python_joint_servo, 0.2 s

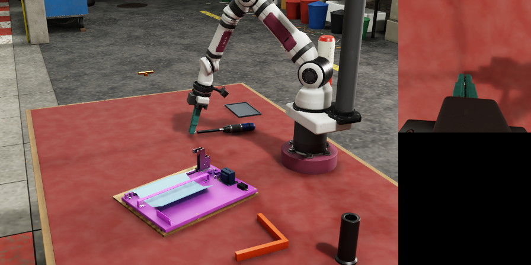R joints 54 40 113 22 18 -78, 269 -327 786, 23 -11 -97, -12 -99 9, 2. Camera 795 1218 1456, -31 -87 -38, -94 34 -2
arm.servo_j([0.947, 0.704, 1.977, 0.391, 0.309, -1.357])
arm.gripper.move(0.002)

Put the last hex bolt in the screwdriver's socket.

arm.servo_j([0.948, 0.704, 1.978, 0.392, 0.310, -1.358])
arm.gripper.move(0.000)
